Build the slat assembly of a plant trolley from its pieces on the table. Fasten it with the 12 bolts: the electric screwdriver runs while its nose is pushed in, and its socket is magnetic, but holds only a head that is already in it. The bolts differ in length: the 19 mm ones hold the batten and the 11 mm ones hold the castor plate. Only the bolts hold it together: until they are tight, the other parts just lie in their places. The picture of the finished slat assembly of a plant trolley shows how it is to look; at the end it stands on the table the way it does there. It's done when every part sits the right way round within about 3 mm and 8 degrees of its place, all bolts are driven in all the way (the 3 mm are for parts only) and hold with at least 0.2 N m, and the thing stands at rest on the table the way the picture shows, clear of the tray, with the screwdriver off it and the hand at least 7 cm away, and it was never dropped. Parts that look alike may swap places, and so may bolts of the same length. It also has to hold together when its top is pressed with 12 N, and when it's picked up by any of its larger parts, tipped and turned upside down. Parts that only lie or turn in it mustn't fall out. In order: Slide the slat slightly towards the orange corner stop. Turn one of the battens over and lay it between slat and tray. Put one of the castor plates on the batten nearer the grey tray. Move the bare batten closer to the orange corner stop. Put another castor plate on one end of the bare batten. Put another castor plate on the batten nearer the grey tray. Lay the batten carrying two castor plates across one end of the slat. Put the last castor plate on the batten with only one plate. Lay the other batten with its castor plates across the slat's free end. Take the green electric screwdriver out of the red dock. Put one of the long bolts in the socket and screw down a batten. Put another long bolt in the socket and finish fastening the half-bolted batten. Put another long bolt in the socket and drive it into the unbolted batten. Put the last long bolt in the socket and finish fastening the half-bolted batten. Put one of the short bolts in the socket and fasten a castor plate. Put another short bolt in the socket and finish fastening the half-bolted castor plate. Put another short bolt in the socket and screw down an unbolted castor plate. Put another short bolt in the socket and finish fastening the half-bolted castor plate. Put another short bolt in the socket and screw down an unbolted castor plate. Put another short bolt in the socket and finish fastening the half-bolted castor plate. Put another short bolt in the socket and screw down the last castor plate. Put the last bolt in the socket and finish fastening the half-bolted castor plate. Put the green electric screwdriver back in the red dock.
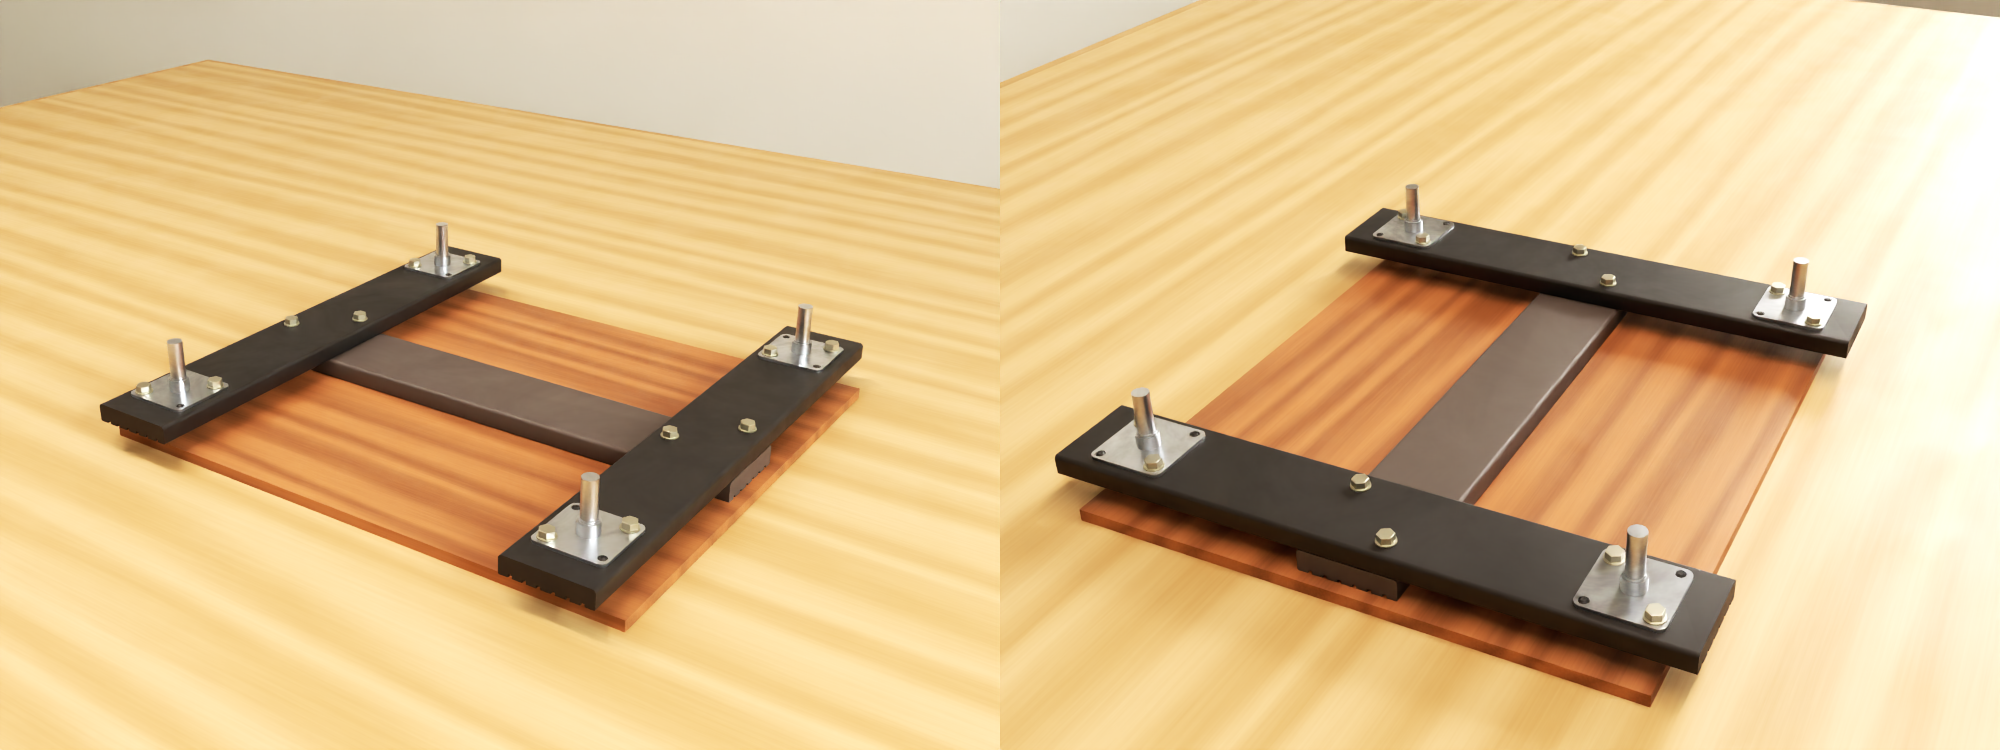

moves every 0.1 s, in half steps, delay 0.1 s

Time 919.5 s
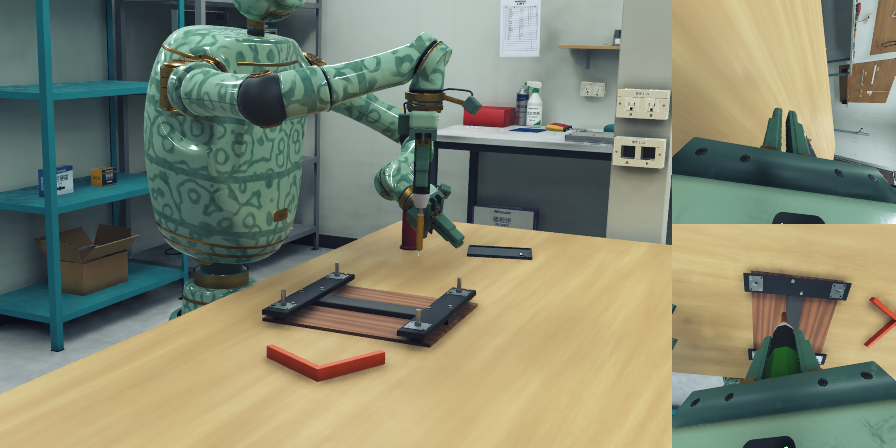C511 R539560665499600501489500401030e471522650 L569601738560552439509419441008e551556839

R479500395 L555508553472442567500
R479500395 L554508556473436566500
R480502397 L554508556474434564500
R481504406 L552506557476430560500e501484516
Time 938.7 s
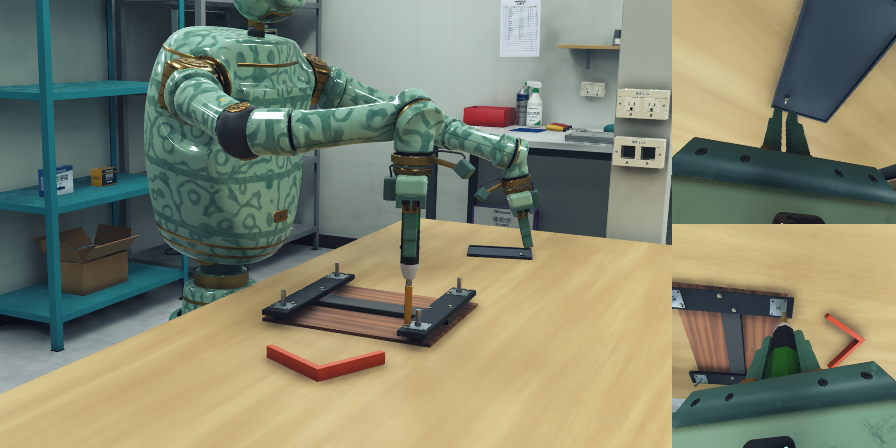C511 R532582626500600500489500401030e463535646 L613613783523597498509500600008e554549840

L498500501494498499500
L498502501488496500500
L498502501484496501500
L498502501484496501500
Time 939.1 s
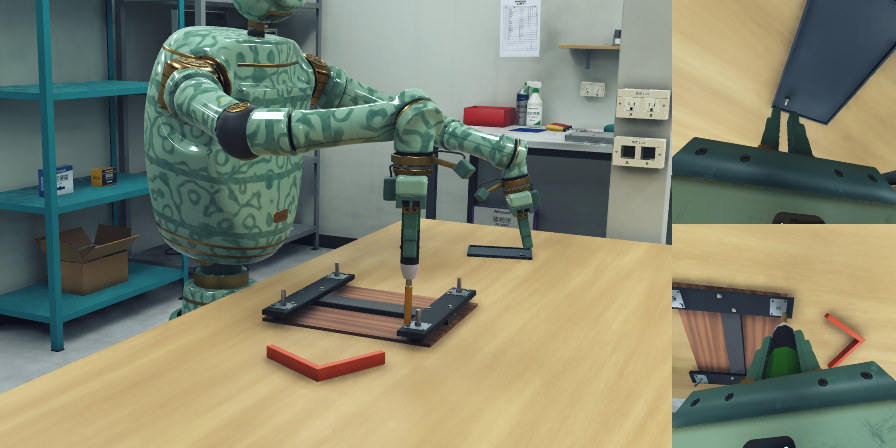C511 R532582626500600501489500401030e463535646 L613613783523597493507505600012e554549841

L498504501488498500500
L498508501
L498510501
L498510501
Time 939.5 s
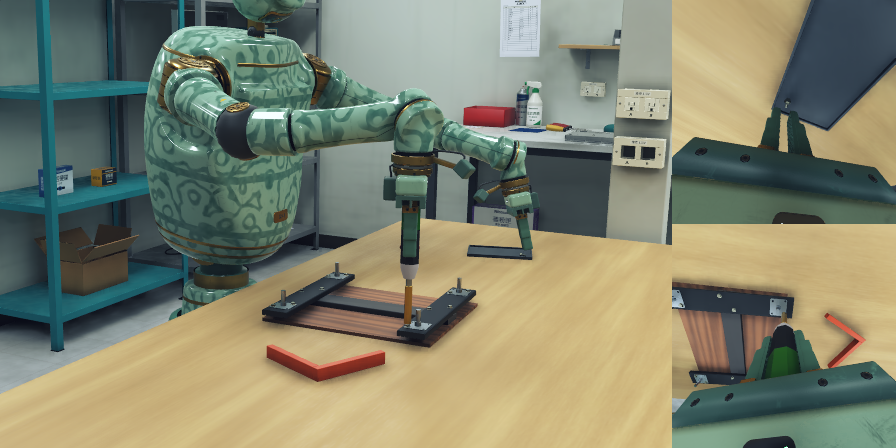C511 R532582626500600500489500401030e463535646 L613615783523596487506512599012e552550844

L498510501
L498508501
L500508500
L500506500
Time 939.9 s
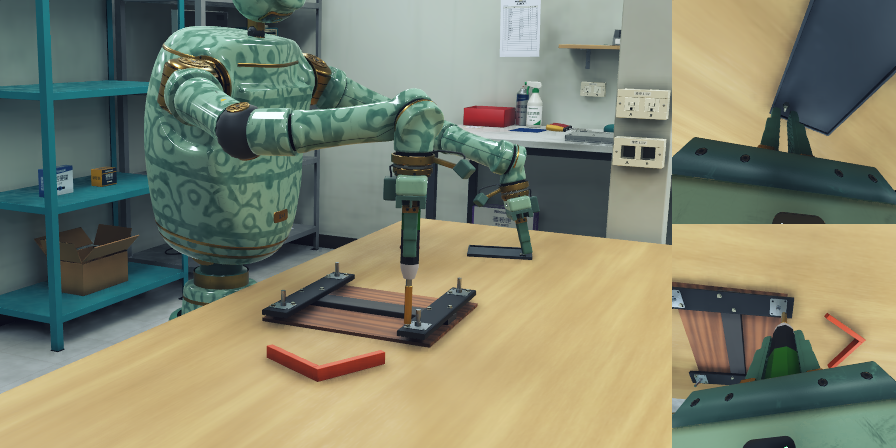C511 R532582626500600500489500401030e463535646 L613617783523596487506512599012e552551844

L498504501
L498502501
L498502501
hold
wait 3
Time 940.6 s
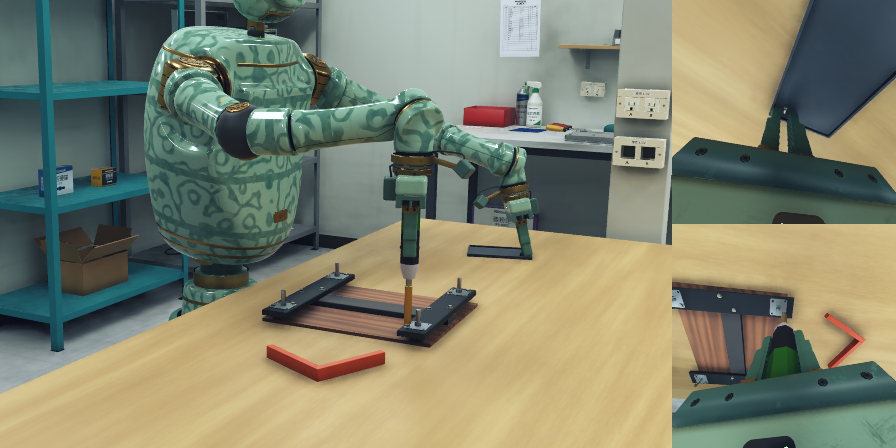C511 R532582626500600500489500401030e463535646 L613618783523596487506512599011e552552844

hold
L498500501500500500497
hold
L498500497498500501497
L499500498
hold
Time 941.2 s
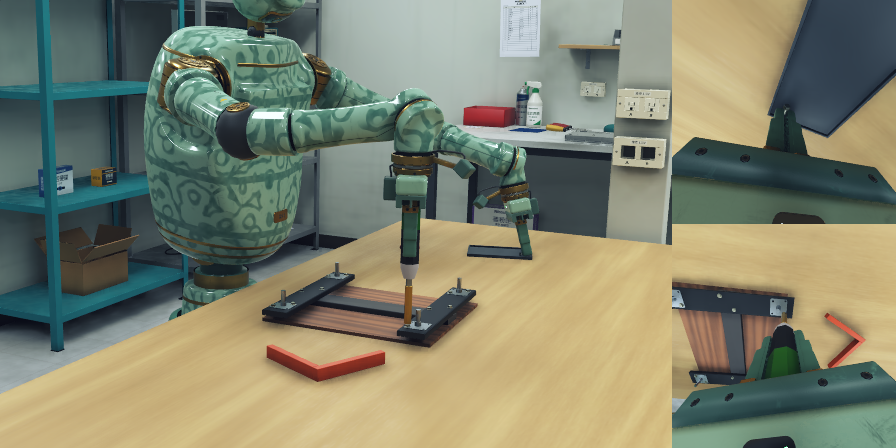C511 R532582626500600500489500401030e463535646 L613618783523596487506512599003e552552844

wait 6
L498500501
L497500502
L493498504
L491498508
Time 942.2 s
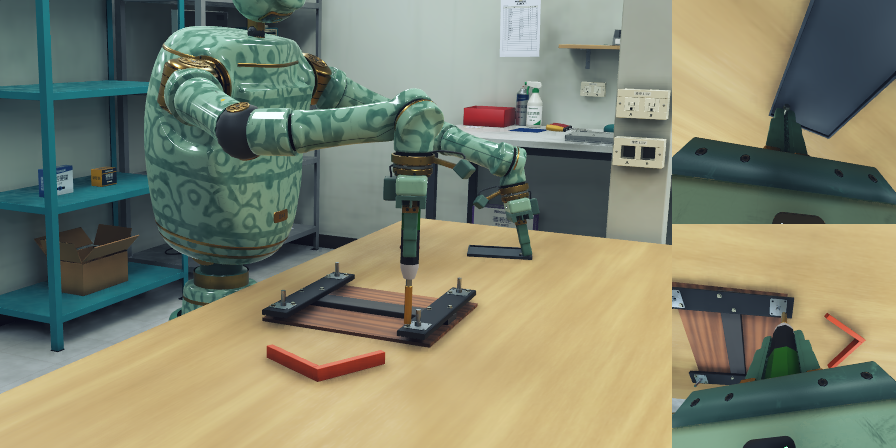C511 R532582626500600501489500401030e463535646 L612618783523596487506512599003e552552844

L489498509
L492498510502498503500
L496500505510498515500
L498504501515498528500
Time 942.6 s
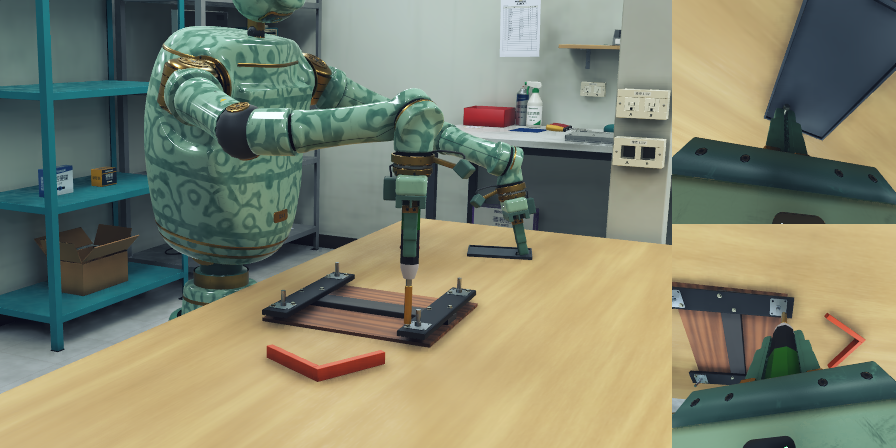C511 R532582626500600500489500401030e463535646 L611618785521597488505511599003e551552846

L500506500519498533500
L500504500515500528500
L498504501508500516500
hold
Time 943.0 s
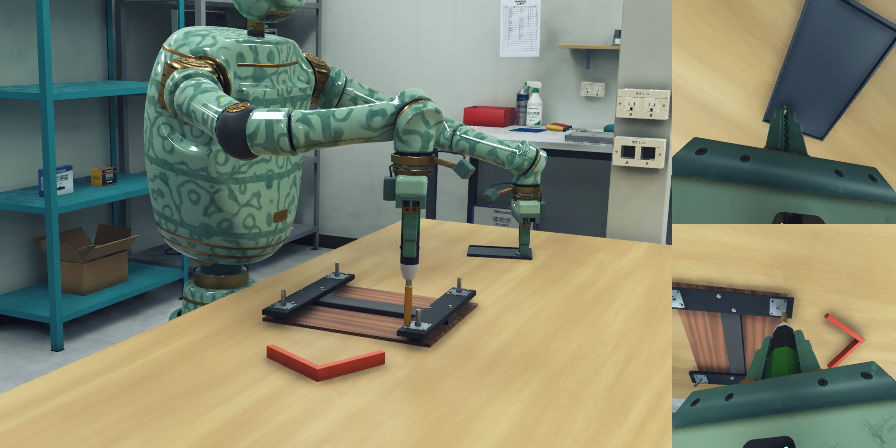C511 R532582626500600500489500401030e463535646 L611619785500600499503501600003e555550832

hold
L498504501501500497509
hold
L498502501500500500500
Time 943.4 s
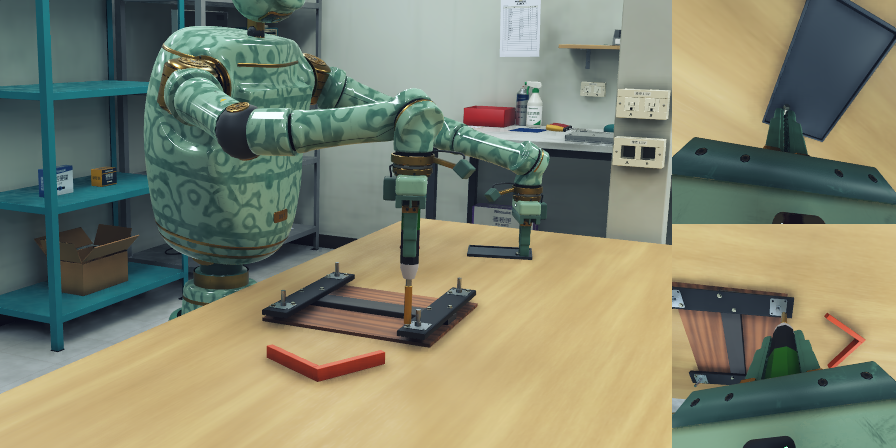C511 R532582626500600500489500401030e463535646 L611619785500600500503500600004e555550830

hold
hold
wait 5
L498502501500500500492
L498500501
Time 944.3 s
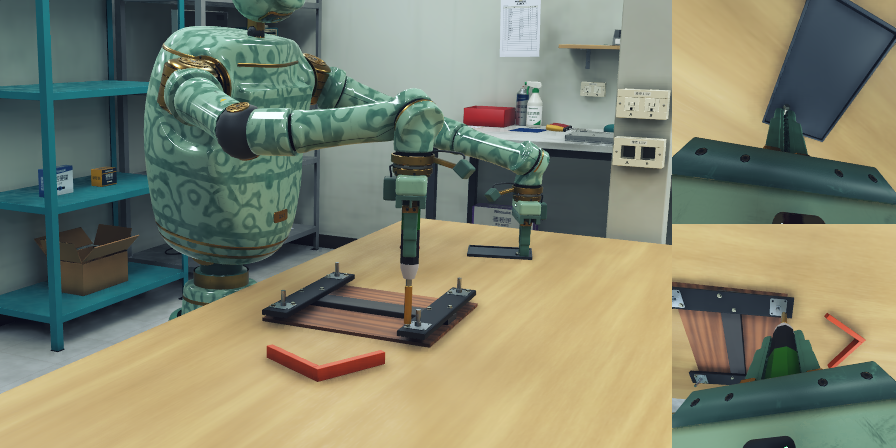C511 R532582626500600500489500401030e463535646 L611619785500600500503500600004e555550830

L498498501
hold
L498498501500500500515
L498498501500500500506
L498498501500500500493
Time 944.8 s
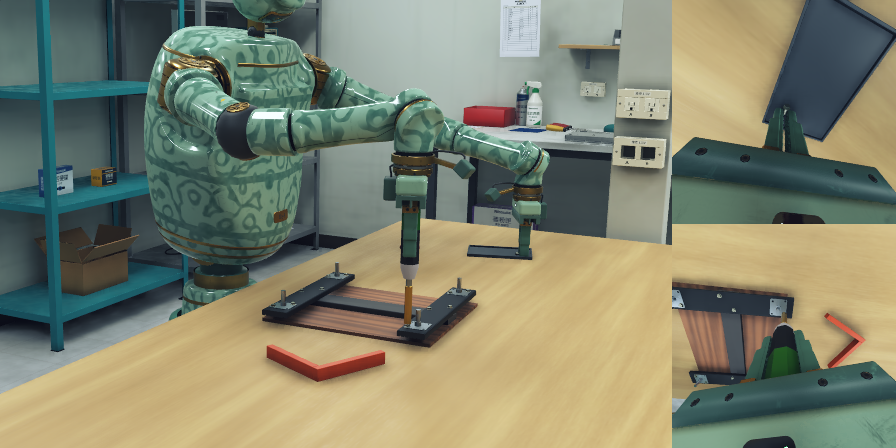C511 R532582626500600500489500401030e463535646 L611619785500600500503500600005e555550830

L500500500
L498504501499500498500
hold
hold
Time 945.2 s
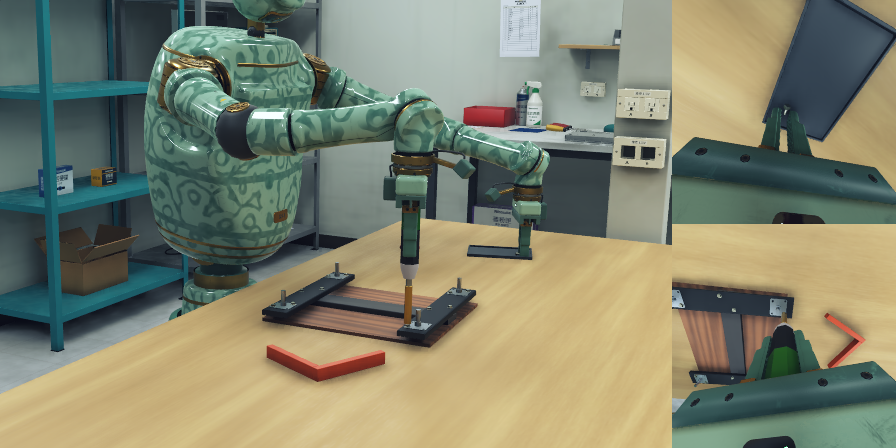C511 R532582626500600500489500401030e463535646 L611619785500600500503500600011e555550830

L498504501500500500503
L498504501500500500496
L498504501500500500495
hold
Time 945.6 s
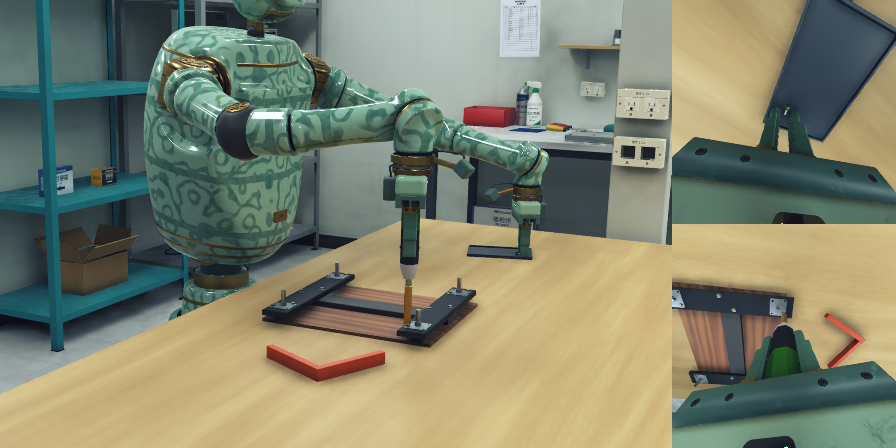C511 R532582626500600501489500401030e463535646 L610619784500600500503500600013e555550830

L498504501500500500497
hold
hold
hold
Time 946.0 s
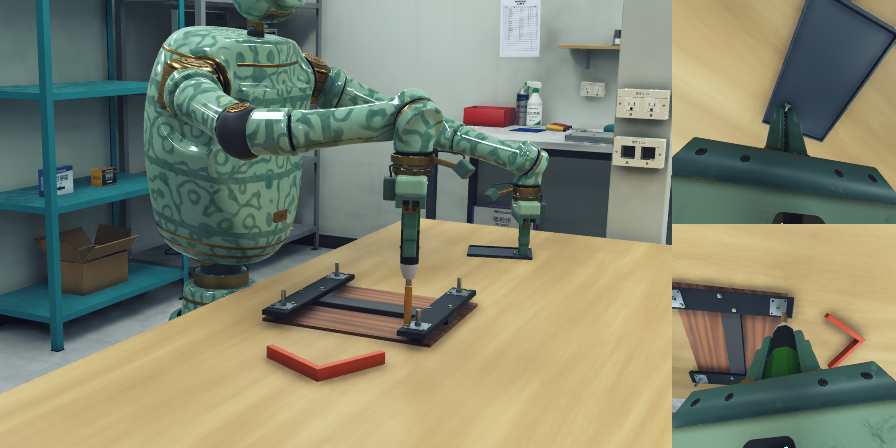C511 R532582626500600500489500401030e463535646 L610619785500600500503500600003e555550831

L500504500500500500497
hold
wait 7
L498502501
R499490503 L500498500
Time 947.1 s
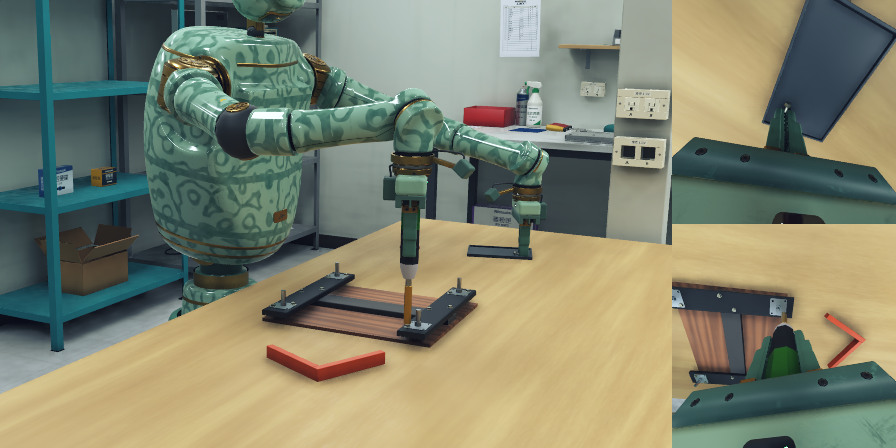C511 R532582626500600500489500401030e463535646 L610619785500600500503500600003e555550830

R499478503 L499492498
R498462501 L495480496497506499500
R498448501 L490472492495516496500
R501442509 L484472482492532491500
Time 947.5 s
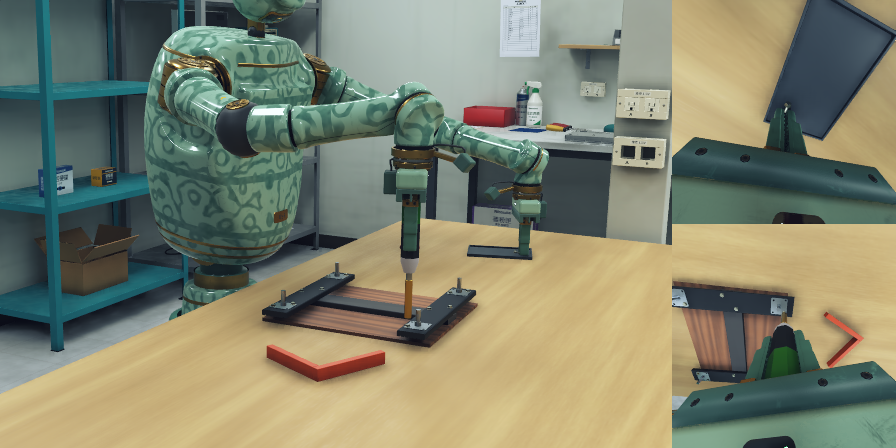C511 R532578626500600500489500401030e463533646 L610617784500600499504501600003e555549831

R506442520 L475478468489548486500
R509452541 L466484457487566480500
R512462564 L461488449486578474500
R514474583e510494505 L454490446488584470500
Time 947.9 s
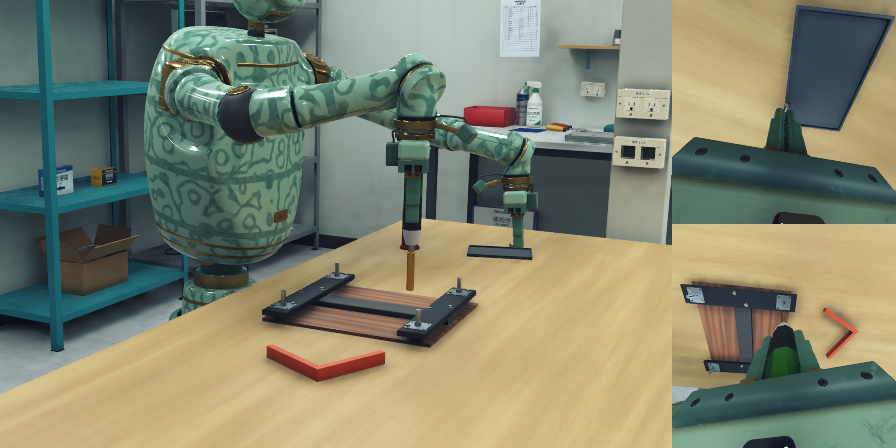C511 R533567630500600501489501401030e464528646 L606613778509599491537505593003e554550839

R517482595 L454490446489584467500
R520486599 L454490446491580463500
R522486602 L453490444495580458500e489512524
R522486602 L452490445499578453500
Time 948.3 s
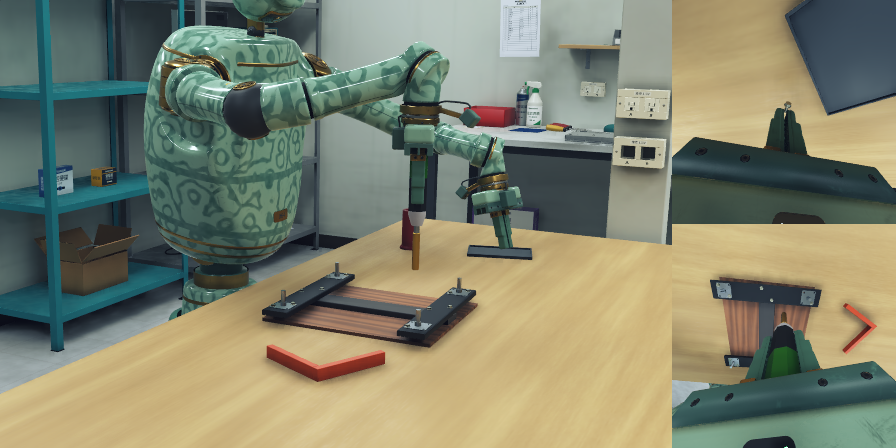C511 R537563649500600500489500401030e466526647 L596611767522594474583496555003e551553845

R522486602 L450490444500578451500
R522484599500498500500 L452488445503574448500
R521484598 L454486446505572445500
R522484599500500500500 L454490446509568443500
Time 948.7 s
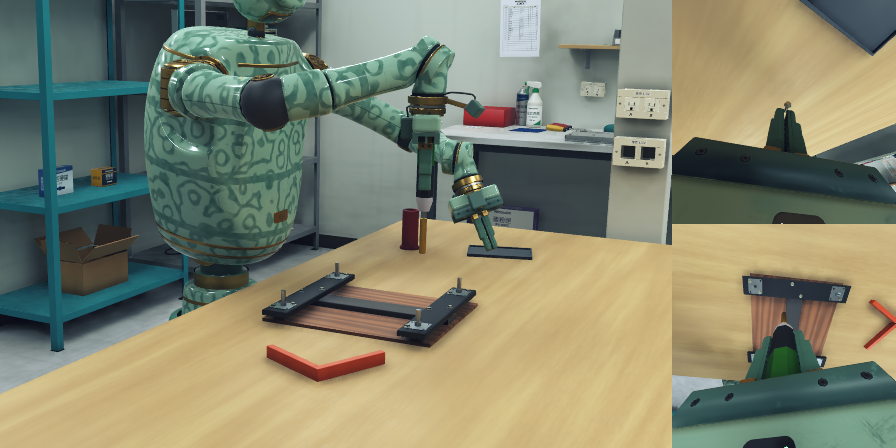C511 R542561669500600500490500401030e474523651 L586609755535584458593464504003e549556848

R523484601 L454490446511566439500
R522486599e549488545 L454488446513562435500
R521486598 L454486446514560432500
R519486594 L454486446517556430500
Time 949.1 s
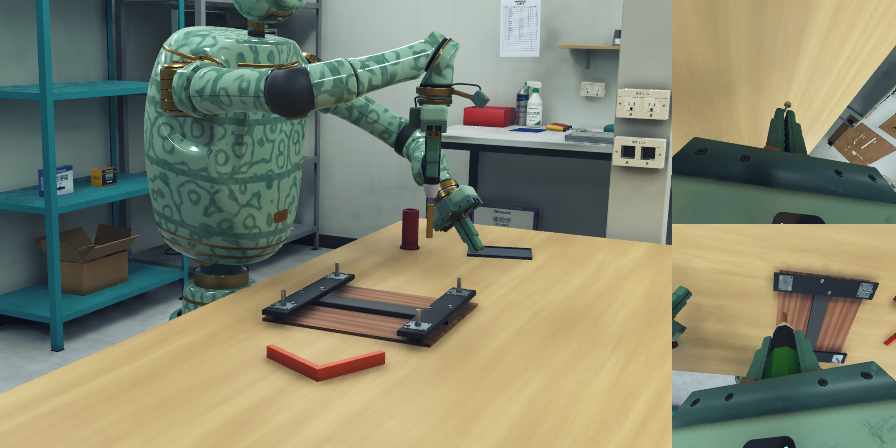C511 R547558690500600500489499401030e483519659 L577607744545570445560430461003e547560846

R519488590 L453486447519552429500
R515496573 L453484447521548425500
R510506553 L455484448522544422500e502512458
R505514530 L454484446524540421500
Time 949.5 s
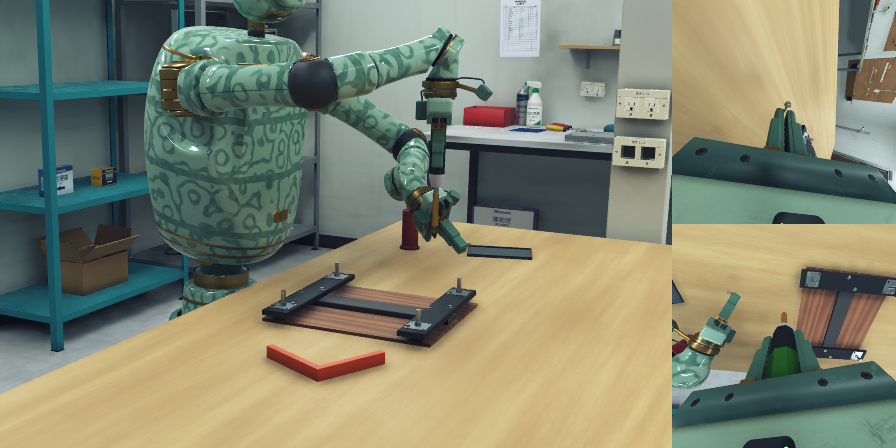C511 R551557708499600499489499401030e492516669 L567604733554553434500422438003e547564840

R502516515 L453482447524534421500
R499514506 L452484450525530420500
R498508504 L452486450527526419500
R498502501 L457486454526520425500e497504436
